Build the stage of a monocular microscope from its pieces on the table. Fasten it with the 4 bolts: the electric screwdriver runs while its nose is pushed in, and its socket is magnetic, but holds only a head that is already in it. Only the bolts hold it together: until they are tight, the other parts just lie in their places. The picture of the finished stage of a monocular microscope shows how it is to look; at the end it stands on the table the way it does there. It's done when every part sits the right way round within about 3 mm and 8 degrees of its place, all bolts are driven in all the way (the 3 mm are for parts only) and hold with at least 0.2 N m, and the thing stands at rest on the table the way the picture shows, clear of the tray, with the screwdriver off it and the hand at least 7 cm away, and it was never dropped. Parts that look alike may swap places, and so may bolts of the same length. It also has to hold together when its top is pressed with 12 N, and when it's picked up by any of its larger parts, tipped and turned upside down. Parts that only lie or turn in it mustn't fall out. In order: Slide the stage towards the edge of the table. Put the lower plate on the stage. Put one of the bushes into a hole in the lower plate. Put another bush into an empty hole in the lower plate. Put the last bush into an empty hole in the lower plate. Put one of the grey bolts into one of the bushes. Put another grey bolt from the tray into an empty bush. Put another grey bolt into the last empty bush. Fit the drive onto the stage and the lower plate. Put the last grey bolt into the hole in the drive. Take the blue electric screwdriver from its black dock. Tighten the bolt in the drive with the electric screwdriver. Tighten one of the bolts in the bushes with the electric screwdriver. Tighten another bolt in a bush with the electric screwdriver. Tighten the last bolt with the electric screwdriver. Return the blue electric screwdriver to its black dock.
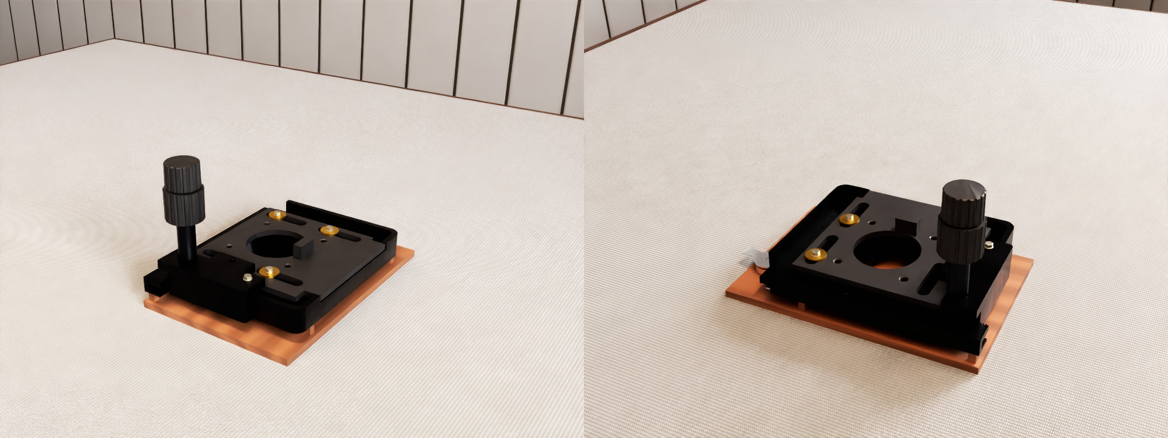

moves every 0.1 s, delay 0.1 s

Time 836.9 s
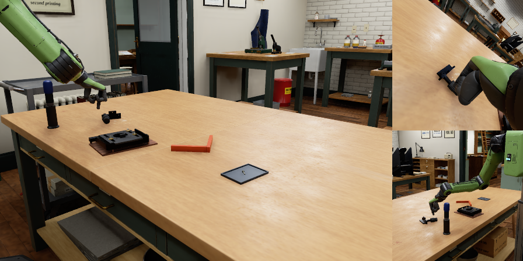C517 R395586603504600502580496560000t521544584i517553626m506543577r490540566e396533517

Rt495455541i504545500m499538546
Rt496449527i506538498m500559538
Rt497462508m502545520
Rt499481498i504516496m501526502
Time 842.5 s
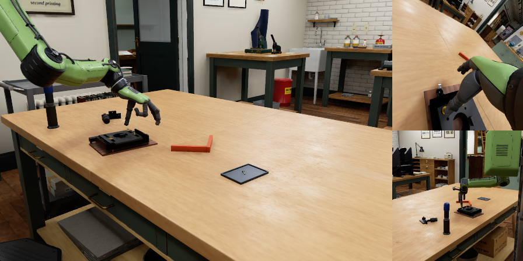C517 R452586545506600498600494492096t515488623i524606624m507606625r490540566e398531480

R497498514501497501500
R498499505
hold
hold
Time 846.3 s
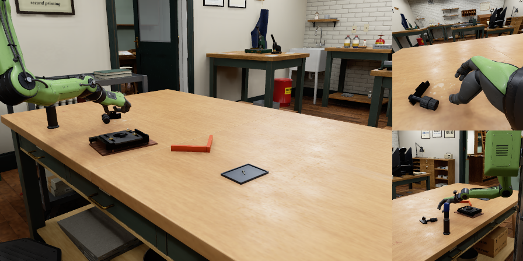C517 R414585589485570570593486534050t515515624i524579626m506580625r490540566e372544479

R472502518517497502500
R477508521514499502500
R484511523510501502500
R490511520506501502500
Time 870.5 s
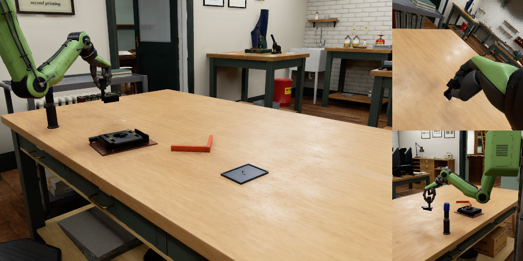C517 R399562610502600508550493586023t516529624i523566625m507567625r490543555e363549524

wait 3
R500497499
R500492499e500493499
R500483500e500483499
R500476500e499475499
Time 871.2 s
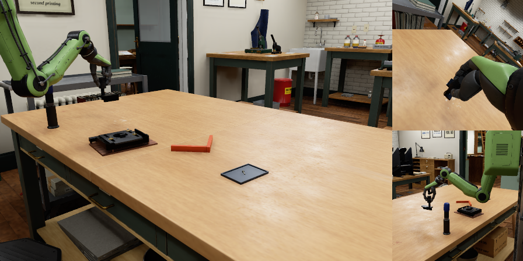C517 R399558610502600508550493586023t516529624i523566625m507567625r490543555e363545524

R500472500e500472499
R500472500m499489495e500472499
R500475500e499473498
R500481500e499477497
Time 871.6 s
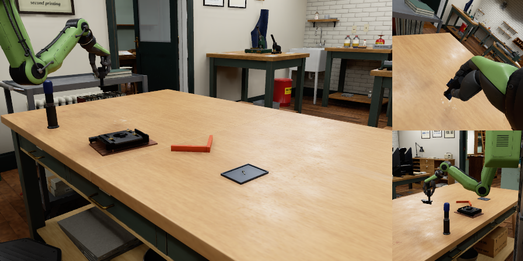C517 R399546610502600508550492586023t516529624i523566625m506567625r490543555e363535525

R500489500
Rm500489496
R500499499500500500500t501521494
hold
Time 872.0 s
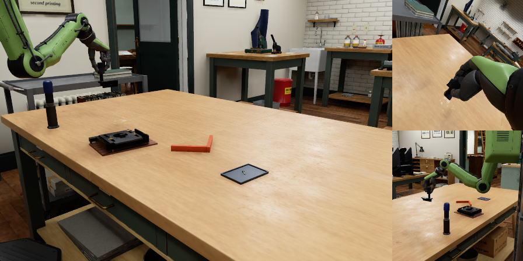C517 R399545610502600508550493586023t516529624i523566625m506567625r490543555e363532524

hold
hold
Rt501521493
hold
hold
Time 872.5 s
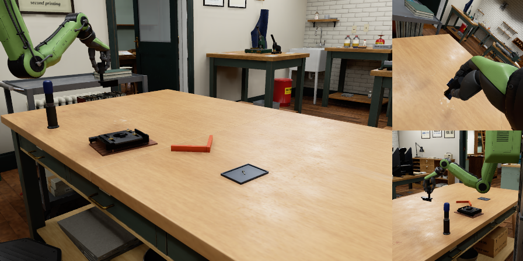C517 R399544610502600508550492586023t516529624i523566625m506567625r490543555e363532525

R500499500
R500495500e499494499
R500487500e499486499
R500479500e499479499
R499474500e499474499
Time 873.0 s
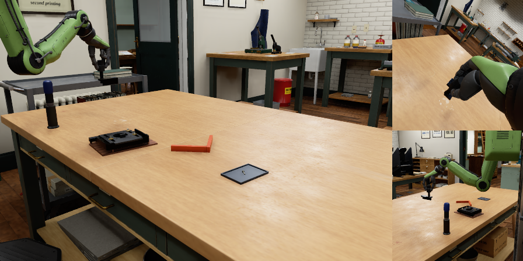C517 R399538610502600508550492586023t516529624i523566625m506567625r490543555e363527524

R500472500e499472499
R500473500e499472498
R500477500e499474498
R500484500e499480497
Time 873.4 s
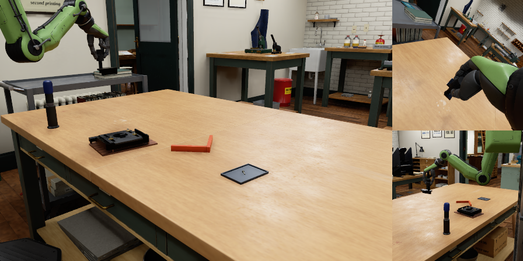C517 R399529610502600508550492586023t516529624i523566625m506567625r490543555e363517525

hold
hold
hold
R500498500
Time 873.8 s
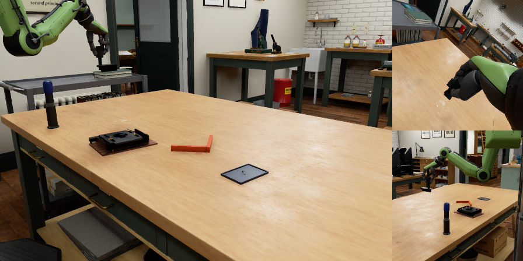C517 R399527610502600508550493586023t516529624i523566625m506567625r490543555e363514524

hold
hold
hold
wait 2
Rt500521493 B498500503
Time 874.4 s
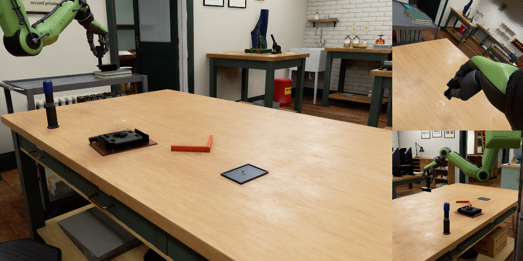C517 R399527610502600508550493586023t516529624i523566625m506567625r490543555e363514524

R497499503500499500500 B491500513
R491498508501496500500 B480500528
R482497513501494500500t501521493 B468499543
R476497514501493501500 B459498556
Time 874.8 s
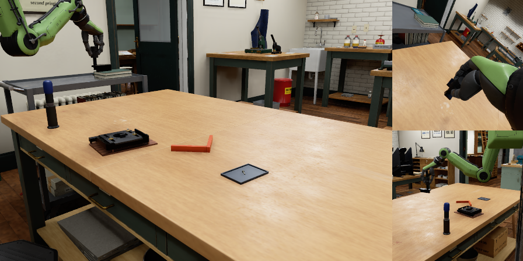C517 R385528614500600508539493592023t515529624i523566625m506567625r490543555e356514524

R475497514501493501500 B452497566
R479499511501493501500 B448497571
R486499507501495501500 B447496572
R493499503 B448497571
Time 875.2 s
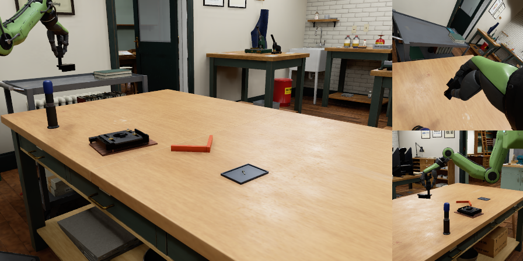C517 R346527611496600508511492599023t515529624i523566625m506568625r490543555e338513518

R499499501 B451497565
R506499498500501500500 B458498556
R512499497500503499500 B467498545
R520500497500505499500 B477499530
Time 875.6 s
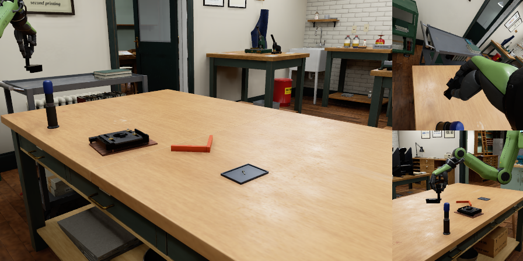C517 R323527599495600508495492600023t515529624i523566625m506568625r490543555e331513506

R525501496500507499500 B488499515
R528501495500508499500t502521493
R525501495499507499500
R517499497500505499500
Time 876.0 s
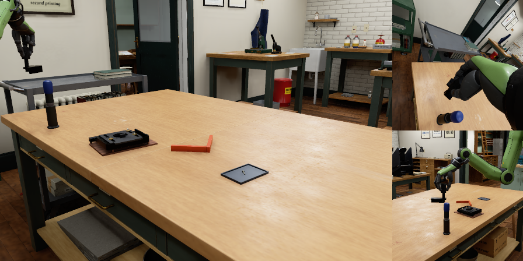C517 R331527594497600508503492600023t516529624i523566625m506568625r490543555e338514501

R508499497500502499500
hold
hold
hold
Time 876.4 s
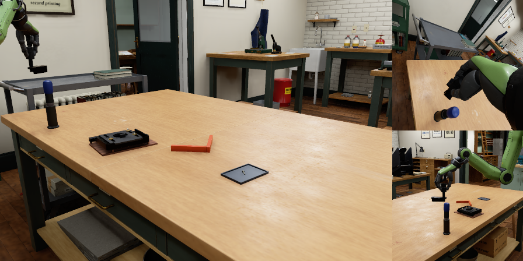C517 R333527594498600508505492600023t516529624i523566625m506568625r490543555e340514501

hold
hold
hold
hold
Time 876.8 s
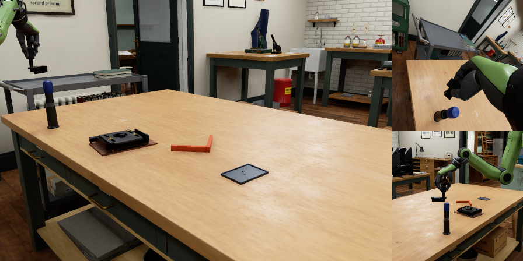C517 R333527594498600508505492600023t516529624i523566625m506568625r490543555e340514501

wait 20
Rm500489496
hold
hold
R499500499
R496502492500501502500
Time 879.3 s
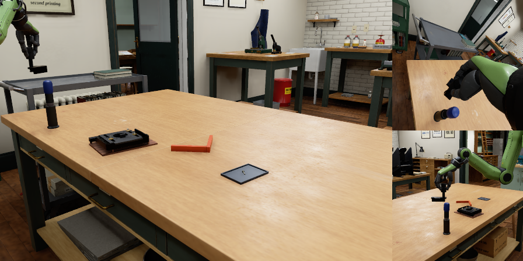C517 R332527593498600508505492600023t516529624i523566625m506568625r490543555e340514501

R492506483499503504500
R489509469498505507500
R488511456497507509500
R492509449497509509500
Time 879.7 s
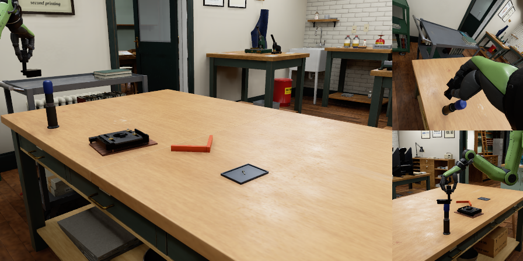C517 R328531581489599505512496599023t516529624i523566625m506568625r490543555e338516489

R500506449497510508500
R515500457497511504500
R531494468497511499500
R543490485498510494500
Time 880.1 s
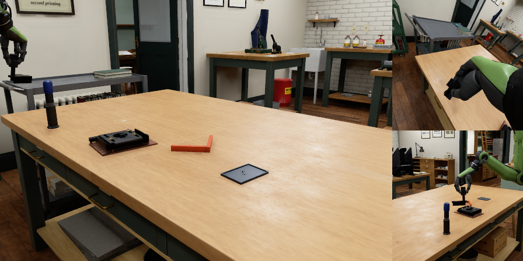C517 R334531563484599504528500596023t516529624i523566625m506568625r490543555e345516472

R549490500498510491500
R551489510498511490500
R550488514498512490500
R549488514498515492500
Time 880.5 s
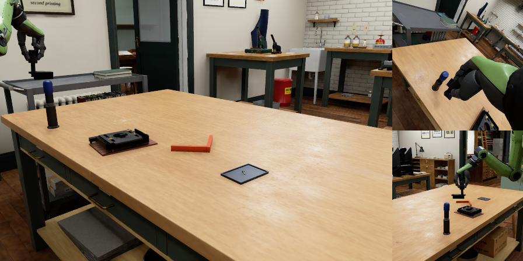C517 R355527565497600503543498590023t516529624i523566625m506568625r490543555e366511477

R548489512498517494500
R545491510499518495500
R541493508500518496500
R537494506500518498500
